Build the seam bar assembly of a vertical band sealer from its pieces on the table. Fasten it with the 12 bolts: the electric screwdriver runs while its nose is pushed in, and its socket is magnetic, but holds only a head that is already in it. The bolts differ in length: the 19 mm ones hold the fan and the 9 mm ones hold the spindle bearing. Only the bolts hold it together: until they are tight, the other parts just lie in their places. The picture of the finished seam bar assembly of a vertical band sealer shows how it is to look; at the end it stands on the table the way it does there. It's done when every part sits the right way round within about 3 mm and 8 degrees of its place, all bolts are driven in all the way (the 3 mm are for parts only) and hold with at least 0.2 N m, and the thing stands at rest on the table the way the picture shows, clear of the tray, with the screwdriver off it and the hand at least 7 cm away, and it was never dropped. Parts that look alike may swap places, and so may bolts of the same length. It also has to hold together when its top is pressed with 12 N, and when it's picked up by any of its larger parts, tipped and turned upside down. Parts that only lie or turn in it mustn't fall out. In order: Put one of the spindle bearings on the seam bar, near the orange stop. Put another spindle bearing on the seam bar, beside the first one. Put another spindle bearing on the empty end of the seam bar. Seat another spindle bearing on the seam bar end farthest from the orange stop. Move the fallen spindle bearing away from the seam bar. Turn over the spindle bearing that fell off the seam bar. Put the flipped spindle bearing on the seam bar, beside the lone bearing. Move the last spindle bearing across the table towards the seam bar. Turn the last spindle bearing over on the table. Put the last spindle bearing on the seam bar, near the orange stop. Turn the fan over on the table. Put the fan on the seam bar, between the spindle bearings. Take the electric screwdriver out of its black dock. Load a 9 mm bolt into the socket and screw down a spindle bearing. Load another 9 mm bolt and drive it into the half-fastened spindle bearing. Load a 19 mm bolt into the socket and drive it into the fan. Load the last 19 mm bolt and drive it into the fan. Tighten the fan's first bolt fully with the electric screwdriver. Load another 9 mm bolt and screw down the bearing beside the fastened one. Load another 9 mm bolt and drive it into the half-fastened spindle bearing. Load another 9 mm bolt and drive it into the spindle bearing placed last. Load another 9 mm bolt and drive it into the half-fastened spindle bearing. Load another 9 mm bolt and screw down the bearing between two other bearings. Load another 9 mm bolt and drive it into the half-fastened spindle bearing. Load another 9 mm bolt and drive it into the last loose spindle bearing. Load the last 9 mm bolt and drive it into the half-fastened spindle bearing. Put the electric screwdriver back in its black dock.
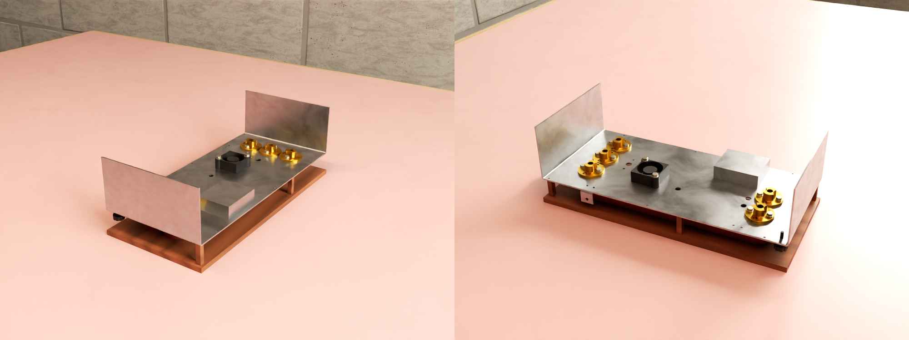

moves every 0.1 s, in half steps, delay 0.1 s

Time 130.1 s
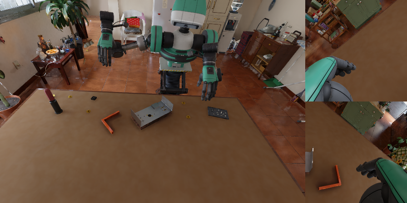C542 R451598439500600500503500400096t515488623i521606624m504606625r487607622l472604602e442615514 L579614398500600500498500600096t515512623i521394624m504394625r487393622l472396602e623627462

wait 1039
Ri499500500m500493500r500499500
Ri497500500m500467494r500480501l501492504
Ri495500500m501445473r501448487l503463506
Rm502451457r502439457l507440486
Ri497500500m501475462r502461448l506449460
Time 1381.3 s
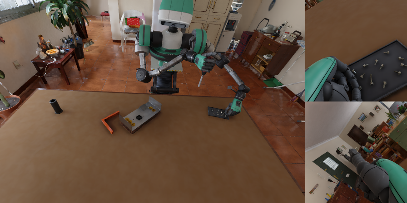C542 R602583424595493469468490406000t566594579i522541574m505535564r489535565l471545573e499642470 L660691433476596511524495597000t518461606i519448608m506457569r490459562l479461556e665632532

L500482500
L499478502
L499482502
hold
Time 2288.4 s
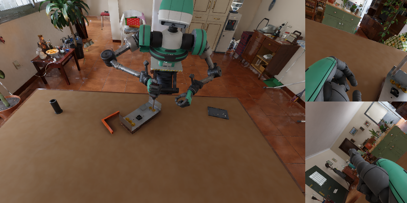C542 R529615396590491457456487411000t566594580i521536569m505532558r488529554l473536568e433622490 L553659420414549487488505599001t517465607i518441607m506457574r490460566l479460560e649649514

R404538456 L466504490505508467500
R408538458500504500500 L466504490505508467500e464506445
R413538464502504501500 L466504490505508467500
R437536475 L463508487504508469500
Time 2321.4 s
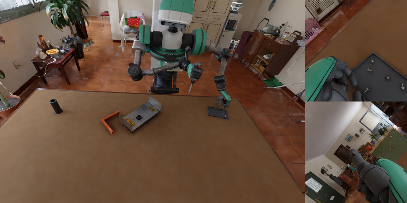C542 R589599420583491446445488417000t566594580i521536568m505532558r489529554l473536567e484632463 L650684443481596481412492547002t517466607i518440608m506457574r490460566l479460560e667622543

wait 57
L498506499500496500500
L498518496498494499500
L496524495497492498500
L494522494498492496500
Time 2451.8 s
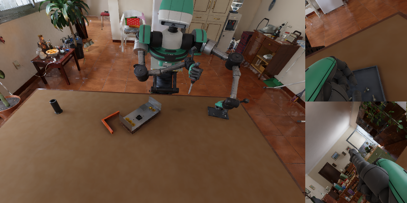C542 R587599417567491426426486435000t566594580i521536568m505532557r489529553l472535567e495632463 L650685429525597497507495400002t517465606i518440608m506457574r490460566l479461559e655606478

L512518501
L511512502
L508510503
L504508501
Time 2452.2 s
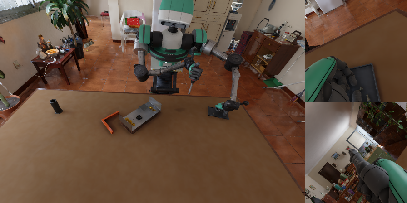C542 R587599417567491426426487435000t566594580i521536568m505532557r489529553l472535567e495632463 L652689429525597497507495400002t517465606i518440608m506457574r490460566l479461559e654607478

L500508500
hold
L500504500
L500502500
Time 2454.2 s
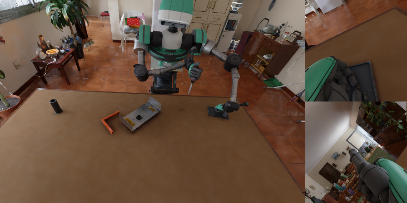C542 R587599417567491426426486435000t566594580i521536568m505532557r489529553l472535567e495632463 L653691429525597497507495400002t517465606i518440608m506457574r490460566l479461559e653608477

Lt500496500
Li500505500
Li500504501
L500502500t500499500i500504500
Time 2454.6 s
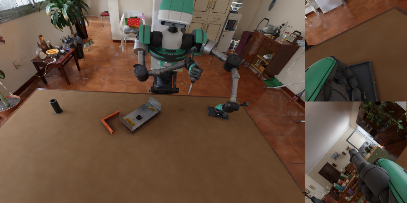C542 R587599417567491426426486435000t566594580i521536568m505532557r489529553l472535567e495632463 L653691429525597497507495400000t518461606i519446607m506457574r490460566l479461559e653608477

Lt500497500
Lt500501500i500500501
Lt500499499i500502499m500500499r500500499l500500499
Lm500500497r500500497l500500498
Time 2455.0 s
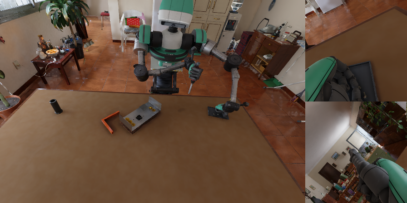C542 R587599417567491426426486435000t566594580i521536568m505532557r489529553l472535567e495632463 L652691429525597497507495400000t518461606i519448608m506457574r490460566l479461559e653608477

Lt500498499m500500497l500500497
Lm500500497r500500497
Lm500500497l500499498
Lr500499498
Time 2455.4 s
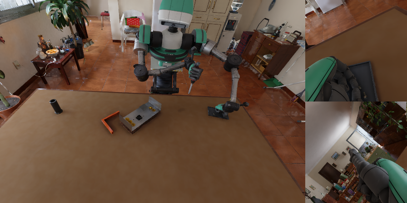C542 R587599417567491426426486435000t566594580i521536568m505532557r489529553l472535567e495632463 L652691429525597497507495400000t518461606i519448607m507457570r490460562l479461556e653608477

hold
L500500500
L500496500t500499500i500501500
L502492501r500500501
L502486501m500500501
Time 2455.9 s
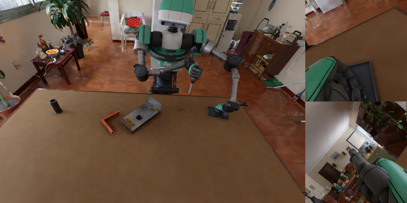C542 R587599417567491426426486435000t566594580i521536568m505532557r489529553l472535567e495632463 L652691429525597497507495400000t518461606i519448608m507457569r490459561l478460555e653608477

L500482500l501501501
L500480500m500500502r500500501
L500484500
L500490500
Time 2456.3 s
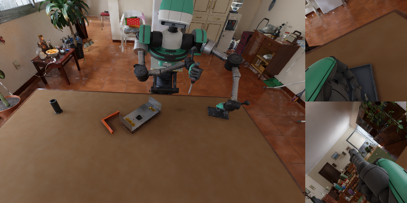C542 R587599417567491426426486435000t566594580i521536568m505532557r489529553l472535567e495632463 L653688429525597497507495400000t518461606i519448608m507457570r491459562l479461556e654607478

hold
hold
hold
hold
hold
hold
hold
hold
hold
hold
Ll500500501
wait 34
L499496502500498500500
L496484499500494500500e499488497
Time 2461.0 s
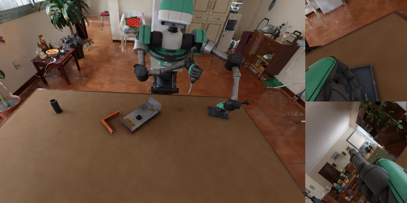C542 R587599417567491426426486435000t566594580i521536568m505532557r489529553l472535567e495632463 L653687429525597497507495400000t518461606i519448608m507457571r491459563l479461557e655607478

L491474499500486500500
L483474496500474500500
R500498500502502501500 L479482496501464498500
L477486495500460500500
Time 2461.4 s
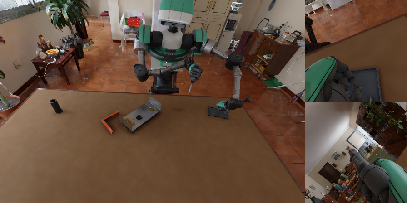C542 R587599417567491426426486435000t566594580i521536568m505532557r489529553l472535567e495632463 L650683428526597500520495402000t518461606i519448608m507457571r491459563l479461557e654605478

R500498500 L476488496500460500500
L478488497500460500500
L478486497500460500500
L479486496500458500500
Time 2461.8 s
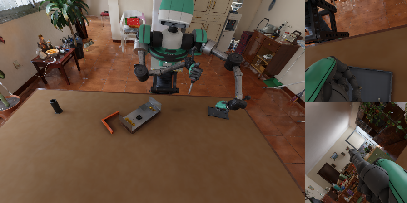C542 R587599417566491425425487435000t566594580i521536568m505532557r489529553l472535567e495632463 L646680427525597508546495411000t518461606i519448608m507457571r491459563l479461557e653606476

L479486496500458500500
L479488496500460500500
R498498499500502500500 L479488498500460500500
L479488498499460502500
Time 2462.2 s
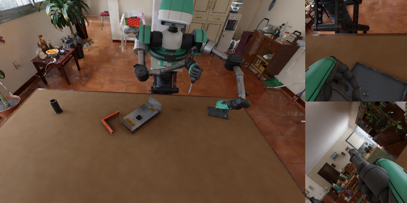C542 R587599417566491425425487435000t566594580i521536568m505532557r489529553l472535567e495632463 L641678427522596515569495428000t518461606i519448608m507457571r491459563l479461557e653606477

L479486498499460502500
L481486497499460502500
R501500503 L481486497500460500500
L481488497500460500500
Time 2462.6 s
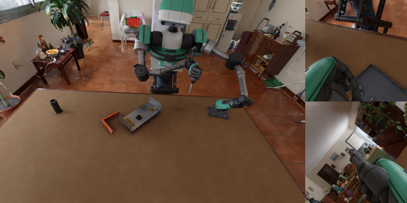C542 R586599417565491425425487436000t566594580i521536568m505532557r489529553l472535567e495632463 L637675426517597520587495450000t518461606i519448608m507457571r491459563l479461557e656605479

L482486498500460500500
R498498499502502501500 L481486499500458500500
L481486499500458500500
L479488498499460502500
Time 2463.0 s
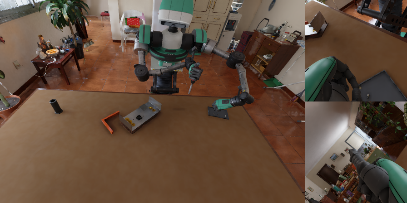C542 R586599417565491424424487436000t566594580i521536568m505532557r489529553l472535567e496632463 L633673426511596524597495477000t518461606i519448608m507457571r491459563l479461557e659605483

L481488499499460502500
L480488501503460502500
L482488502508462503500
R499498502 L483490501511462505500
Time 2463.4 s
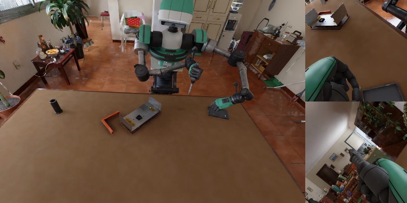C542 R586599417565492424424487436000t566594580i521536568m505532557r489529553l472535567e496632463 L629671426503596528600496504000t518461606i519448608m507457571r491459563l479461557e663604489

R499498502500502500500 L483490501512462508500e511492517
L483490501512462508500
L481490499513462506500
L480492501513462506500
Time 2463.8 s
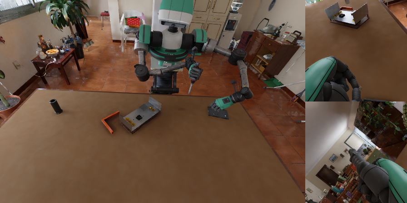C542 R586599417564491424423487437000t566594580i521536568m505532557r489529553l472535567e496632463 L625669426490593535595499530000t518461606i519448608m507457571r491459563l479461557e666603492

L483492501511462505500
L483492501511462505500
R500498500501502503500 L482490502512462508500
L481492504512462508500
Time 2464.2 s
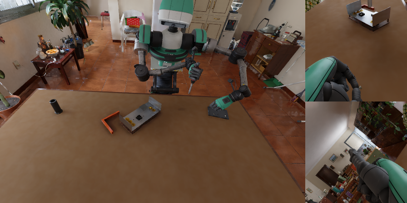C542 R586599417564491424423487437000t566594580i521536568m505532557r489529553l472535567e496632463 L621667426477589539584498554000t518461606i519448608m507457571r491459563l479461557e668602497

L481494504511462509500
L481494504510464514500
L481492504508464517500
R498500499 L481494504507464519500
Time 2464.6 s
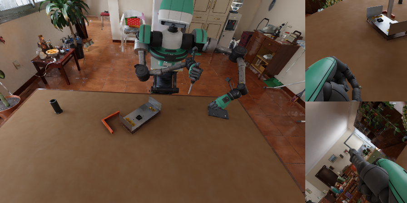C542 R586599416564492423423486438000t566594580i521536568m505532557r489529553l472535567e496632463 L617665426460584537568499574000t518461606i519448608m507457571r491459563l479461557e670602502

L481496504507466522500
R498498499500502500500 L481496504507466522500
L479494506507466519500
R499498502 L480494508507464519500
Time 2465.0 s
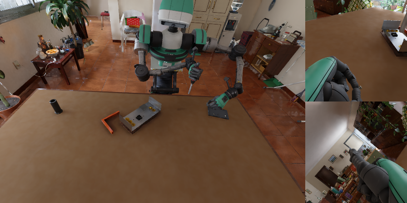C542 R586599416563491423423486438000t566594580i521536568m505532557r489529553l472535567e496632463 L612664427441575529548503588000t518461606i519448608m507457571r491459563l479461557e672601508

L480496508508464520500
L479496506508464520500i500502499
L478496504507466519500
L479496506506466521500
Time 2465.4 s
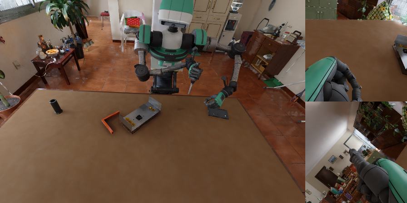C542 R586599416563491423422486438000t566594580i521536568m505532557r489529553l472535567e496632463 L607663427426565516524503597000t518461606i519448608m507457571r491459563l479461557e674600515

R500498500502502501500 L478496504503468521500
L478496504498470521500
R499498502 L478496504497472519500
L481498504496476517500
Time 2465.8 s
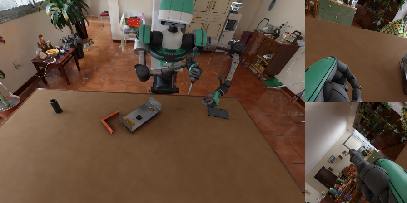C542 R586599416562492422422486439000t566594580i521536568m505532557r489529553l472535567e497632463 L602662427415553500502504600000t518461606i519448608m507457571r491459563l479461557e674600519

L482498505497478515500
L483498503496480514500
L483498503496480514500
L482496502494480516500
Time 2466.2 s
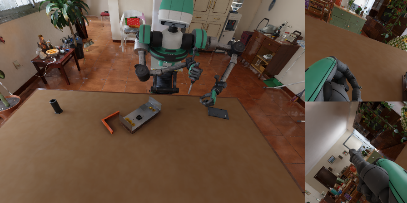C542 R586599416562492422422486439000t566594580i521536568m505532557r489529553l472535567e497632463 L599662428412546487488505599000t518461606i519448608m507457571r491459563l479461557e674600521

L479496503494478516500
L478496500493476517500
R500498500500502500500 L476498501494472520500
L473498501493468522500
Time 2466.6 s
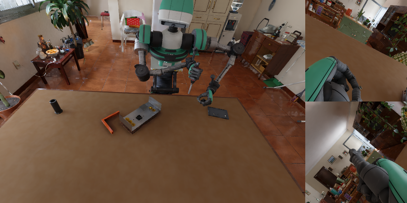C542 R586599416562492422422486439000t566594580i521536568m505532557r489529553l472535567e497632463 L595661427410533470471507595000t518461606i519448608m507457571r491459563l479461557e674602520

L469498503492466523500
L466498504491472525500e487540465
L460496502486484529500
L455494499481494533500
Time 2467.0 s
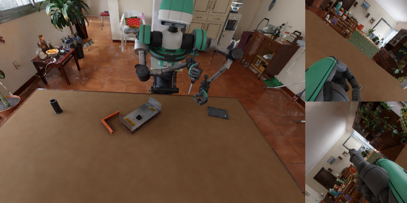C542 R586599416562491422421486440000t566594580i521536568m505532557r489529553l472535567e497632463 L589660427414516451451505587000t518461606i519448608m507457571r491459563l479461557e673609515

L450494500477500535500
R499498502502502501500 L450494500477500535500
Re502494497 L450492500477500535500
R500502500 L457492500481500528500
